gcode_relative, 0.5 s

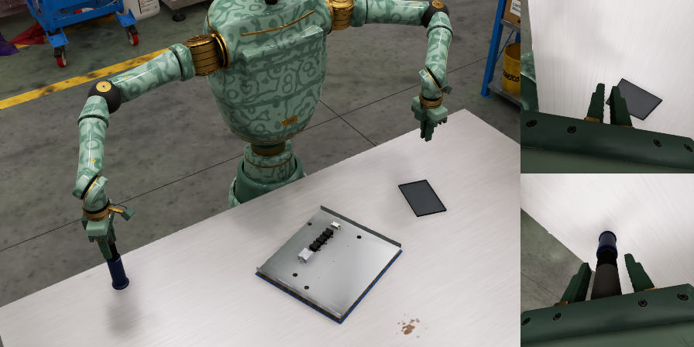R 341 -691 153, 0 2 -100, 86 -51 -1, 52. L 435 326 142, 1 0 -100, 100 -2 1, 10. Base. Camera 1606 -897 1380, -68 36 -64, 51 86 -5

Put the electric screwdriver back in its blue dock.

T1 G91 G1 X-0.3 Y0.0 Z18.8
